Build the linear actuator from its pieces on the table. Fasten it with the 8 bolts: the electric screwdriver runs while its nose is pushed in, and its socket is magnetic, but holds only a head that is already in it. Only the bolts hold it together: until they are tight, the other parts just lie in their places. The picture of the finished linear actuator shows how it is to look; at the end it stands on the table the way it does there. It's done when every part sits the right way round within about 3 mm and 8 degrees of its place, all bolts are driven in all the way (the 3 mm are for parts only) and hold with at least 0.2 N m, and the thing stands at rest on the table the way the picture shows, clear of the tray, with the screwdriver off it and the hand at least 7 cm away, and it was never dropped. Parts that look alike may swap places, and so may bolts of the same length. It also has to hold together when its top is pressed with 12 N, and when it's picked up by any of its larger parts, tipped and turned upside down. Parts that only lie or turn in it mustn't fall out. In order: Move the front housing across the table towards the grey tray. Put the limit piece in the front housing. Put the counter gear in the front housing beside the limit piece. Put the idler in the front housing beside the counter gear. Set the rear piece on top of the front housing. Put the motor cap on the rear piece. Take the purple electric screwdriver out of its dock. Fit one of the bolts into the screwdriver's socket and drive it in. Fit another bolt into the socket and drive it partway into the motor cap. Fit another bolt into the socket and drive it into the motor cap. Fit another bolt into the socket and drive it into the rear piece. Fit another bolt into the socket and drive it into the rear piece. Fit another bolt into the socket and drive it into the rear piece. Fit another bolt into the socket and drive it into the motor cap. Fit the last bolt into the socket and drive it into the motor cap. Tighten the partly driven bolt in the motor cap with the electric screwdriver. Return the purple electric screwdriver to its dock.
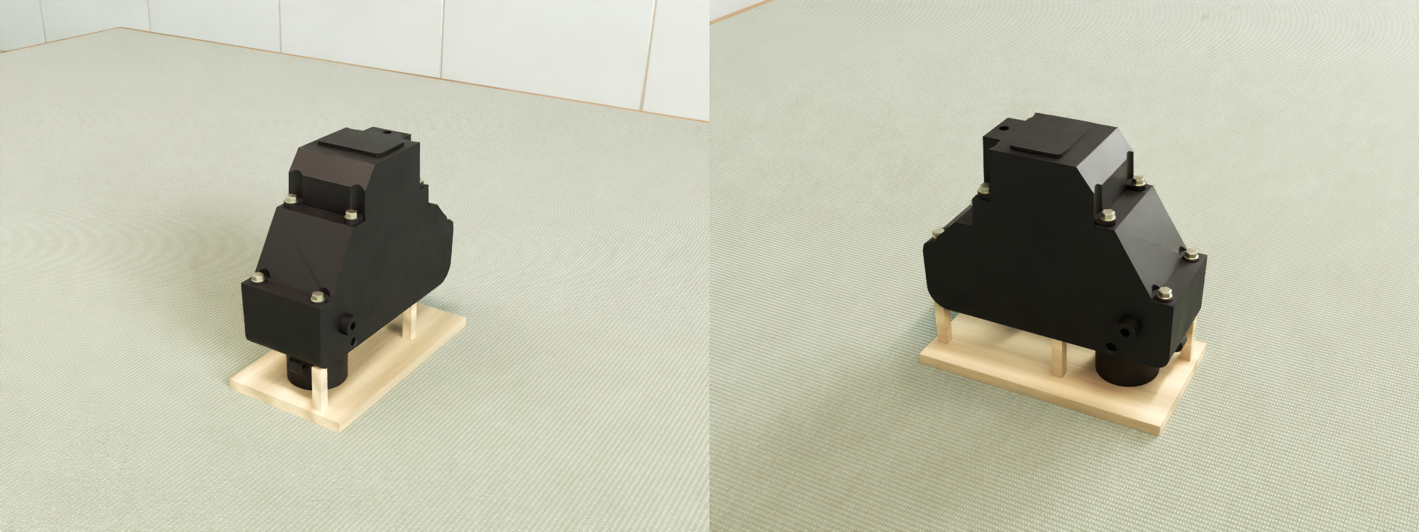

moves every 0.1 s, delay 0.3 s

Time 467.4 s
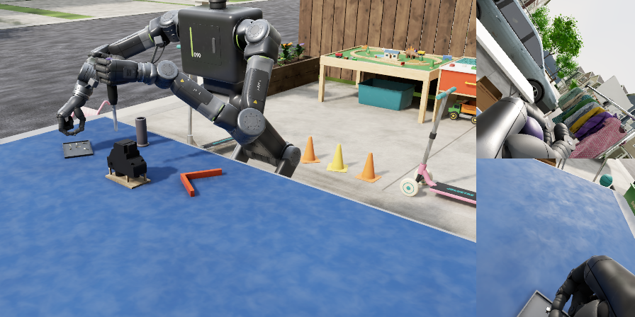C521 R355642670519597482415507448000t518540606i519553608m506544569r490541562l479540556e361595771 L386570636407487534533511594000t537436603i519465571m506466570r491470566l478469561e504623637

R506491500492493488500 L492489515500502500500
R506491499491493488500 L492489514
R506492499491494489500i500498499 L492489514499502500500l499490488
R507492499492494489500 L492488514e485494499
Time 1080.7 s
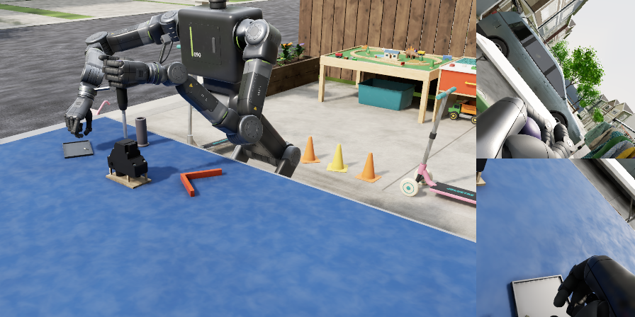C521 R360648678500600500461500408003t517534607i518560608m506543575r490541566l478539560e358584778 L397568609401490510509513599000t535437603i520464569m506465569r491469564l478467558e502630647

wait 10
Lr498490490
Lm499490492
hold
hold
Lm500490492r499490490
hold
hold
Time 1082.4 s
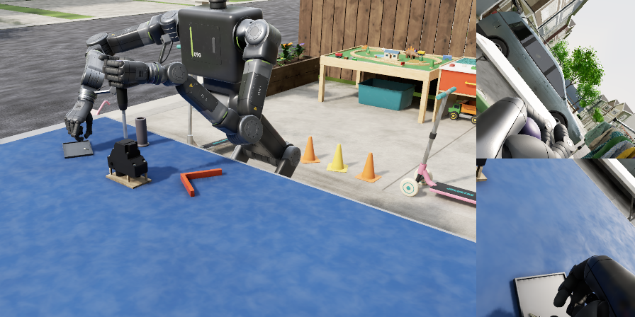C521 R360650678500600500461500408003t517534607i518560608m506543575r490541566l478539560e358585778 L398568609401490510509513599000t535437603i520464569m505465569r491469564l478467558e502630647

hold
Lr500490490l500491489
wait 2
R501499500
R501503500
R501508500 Li502490487m501490491
R501514499500499500500e500503496
R501517499
R501515499500498500500
R501511500500496500500
R501505499500490500500
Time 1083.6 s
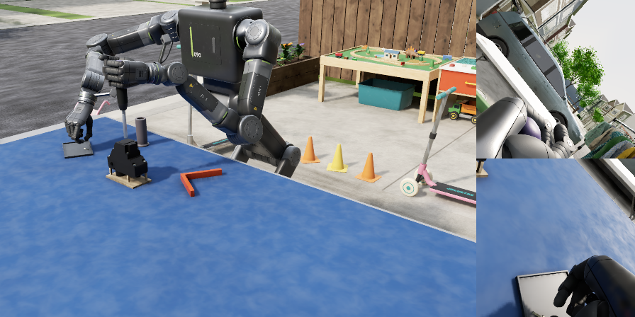C521 R360653678500600500462500408003t517534607i518560608m506543575r490541566l478539560e358586777 L398568609401490510509513599000t535437603i520464569m506465569r491469564l478467558e502630647

R501501498500484500500
R500499496499481501500 Lm499490492
R500499495499480501500
R500499495500479500500 Li501490487
